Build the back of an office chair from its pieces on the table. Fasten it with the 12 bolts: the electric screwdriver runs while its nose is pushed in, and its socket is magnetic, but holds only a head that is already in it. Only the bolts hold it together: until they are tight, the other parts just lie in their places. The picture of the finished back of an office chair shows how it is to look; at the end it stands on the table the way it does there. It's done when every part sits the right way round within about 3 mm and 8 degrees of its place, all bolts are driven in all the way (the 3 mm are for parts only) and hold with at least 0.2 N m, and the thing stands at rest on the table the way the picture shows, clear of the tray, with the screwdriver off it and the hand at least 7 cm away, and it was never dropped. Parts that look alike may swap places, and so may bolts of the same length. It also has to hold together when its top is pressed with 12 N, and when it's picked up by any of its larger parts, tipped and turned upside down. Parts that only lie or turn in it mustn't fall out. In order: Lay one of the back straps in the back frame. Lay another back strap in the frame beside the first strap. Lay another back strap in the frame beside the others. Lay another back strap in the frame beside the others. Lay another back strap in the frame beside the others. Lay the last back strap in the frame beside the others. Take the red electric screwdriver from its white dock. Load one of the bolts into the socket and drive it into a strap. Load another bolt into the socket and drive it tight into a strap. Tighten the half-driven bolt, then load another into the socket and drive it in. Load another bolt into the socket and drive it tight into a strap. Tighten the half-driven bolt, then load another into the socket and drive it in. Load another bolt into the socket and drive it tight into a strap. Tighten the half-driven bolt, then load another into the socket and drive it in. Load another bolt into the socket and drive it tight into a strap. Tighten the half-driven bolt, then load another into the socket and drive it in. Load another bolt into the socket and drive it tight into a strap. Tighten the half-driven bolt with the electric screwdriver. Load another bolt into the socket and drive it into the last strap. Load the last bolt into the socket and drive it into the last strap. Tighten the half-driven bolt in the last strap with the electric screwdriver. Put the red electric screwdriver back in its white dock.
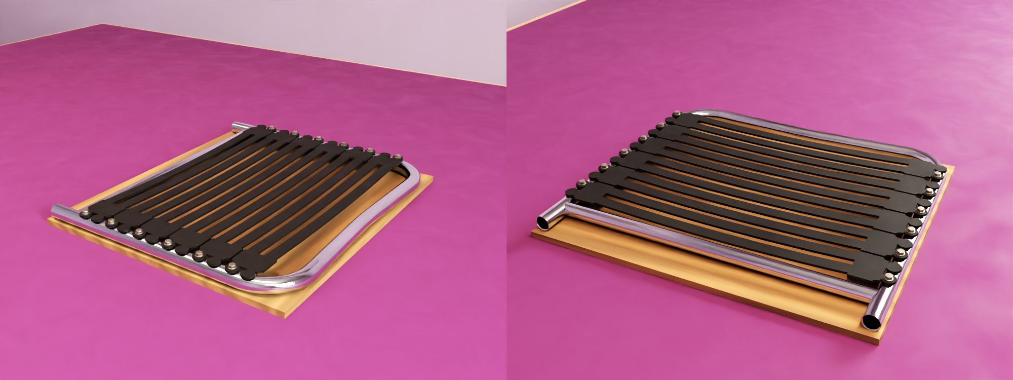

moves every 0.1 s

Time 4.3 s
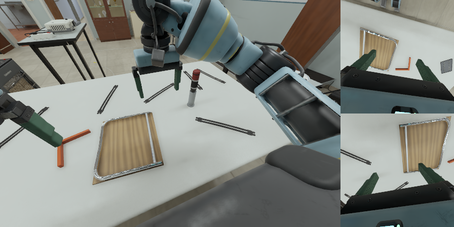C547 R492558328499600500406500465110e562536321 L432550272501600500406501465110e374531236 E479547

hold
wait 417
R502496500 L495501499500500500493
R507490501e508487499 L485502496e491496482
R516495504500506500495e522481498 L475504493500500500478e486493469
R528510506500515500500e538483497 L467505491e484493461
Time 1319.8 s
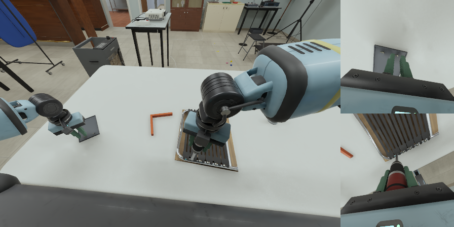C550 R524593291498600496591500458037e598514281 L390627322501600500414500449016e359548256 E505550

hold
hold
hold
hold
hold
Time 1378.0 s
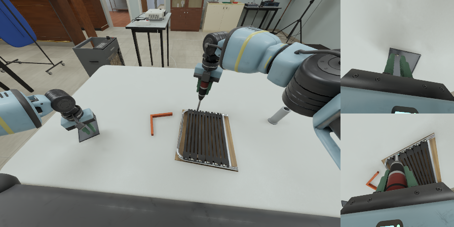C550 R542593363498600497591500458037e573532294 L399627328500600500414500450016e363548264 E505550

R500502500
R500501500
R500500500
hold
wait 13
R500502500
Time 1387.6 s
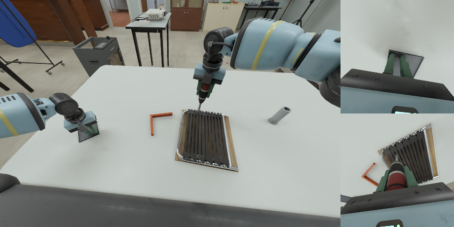C550 R538586348499600497592500461037e586523289 L399631327500600500414500450016e364549264 E505550

R488499450499501500500
R487496451
R488502450499501500500 L500502498499502500500
R488499451 L500497500500506500500
R488499450499501500500 L499495500500511500500
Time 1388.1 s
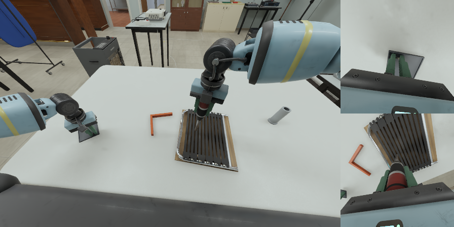C550 R532587322499600497591500460037e596516283 L399632328500600500412500453012e364549265 E505550

R488498451 L499495501500515500500
R488498452500501501500 L498496502500517500500
R488499453 L497497502500517500500
R489500456499501500500 L496498503500518500500
R491502465 L496499503500518500500
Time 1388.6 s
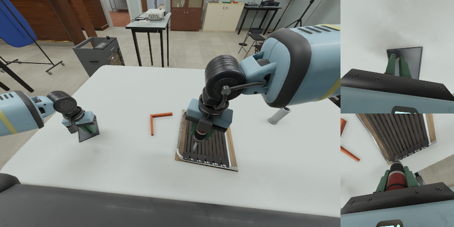C550 R525587296498600497591500458037e599512280 L398630329500600500402500482012e364549265 E505550

R494506477e495496500 L497501503500518500500
R497508489 L497501503500518500500e500498502
R499506497 L497502502500517500500
L498503502500516500500
L499505501500513500500
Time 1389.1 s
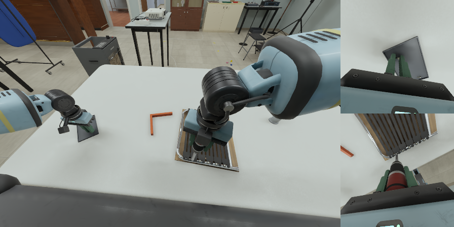C550 R524589290498600496591500458037e597511280 L396630330500600500401500515012e364547265 E505550

L500505500500510500500
L500503499500506500500
L500501500500502500515
hold
hold
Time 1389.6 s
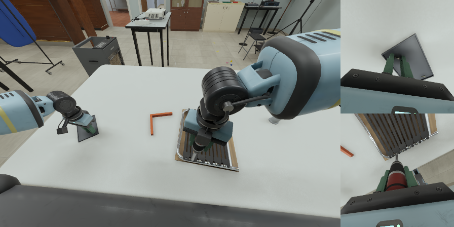C550 R524589290498600496591500458037e597511280 L396631330500600500403500525025e364548266 E505550

L500496500500500500489
L500490499
L500487499
L500489500
L500493500
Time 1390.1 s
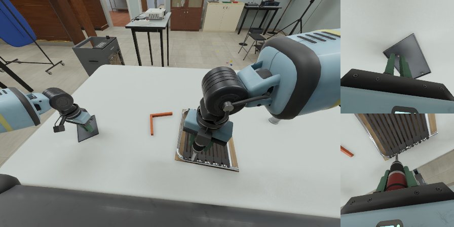C550 R524589290498600496591500458037e597511280 L396627330500600500403500525014e364547265 E505550

L500497500
hold
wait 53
R500500500
R500501502
R500503503
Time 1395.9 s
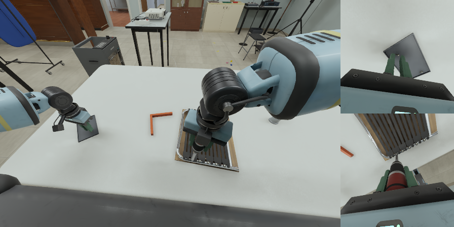C550 R524590290498600496591500458037e597511280 L396626330500600500403500525014e364546264 E505550

R500503502
R500502500
R500502500
R500503500
R500502500
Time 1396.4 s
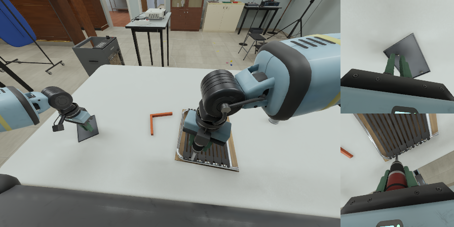C550 R524591291498600496591500458037e597512281 L396626330500600500403500525014e364546264 E505550

hold
R500502500
R500502500
R500503500
hold
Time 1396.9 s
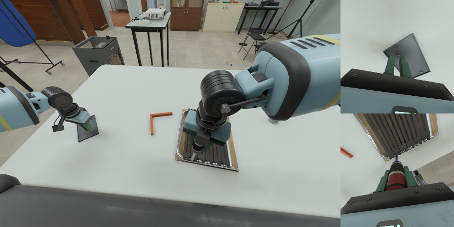C550 R524591291498600496591500458037e597512281 L396626330500600500403500525014e364546265 E505550

R500503500
R500503500
R500503500
R500503500
hold
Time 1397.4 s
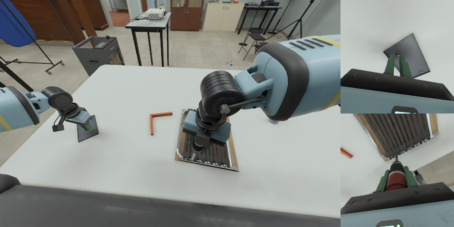C550 R524592291498600496591500458037e597512281 L396626330500600500403500525014e364546265 E505550

R500503500
hold
hold
hold
hold
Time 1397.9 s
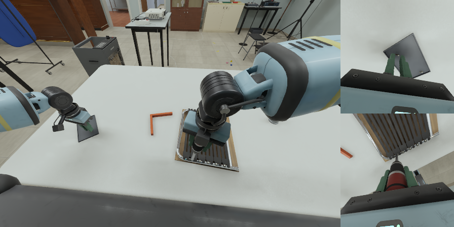C550 R524592291498600496591500458037e597513281 L396626330500600500403500525014e364546265 E505550

hold
R500503500
hold
hold
hold
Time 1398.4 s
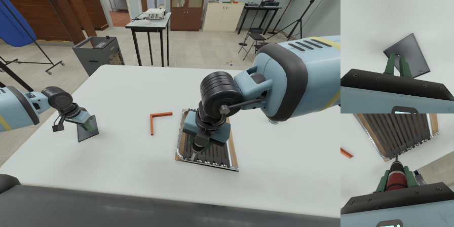C550 R524592291498600496591500458037e597513281 L396626330500600500403500525014e364546265 E505550

hold
hold
hold
hold
R500503500
hold
hold
hold
R500503500
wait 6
R500500500
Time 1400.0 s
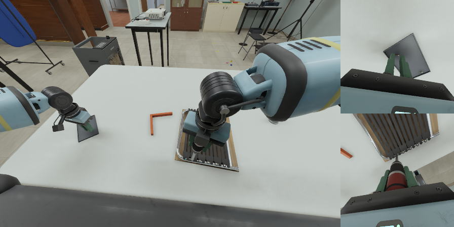C550 R524592291498600496591500458037e597513281 L396626330500600500403500525014e364546265 E505550

R500499499
R500499499
hold
R500501500
hold
hold
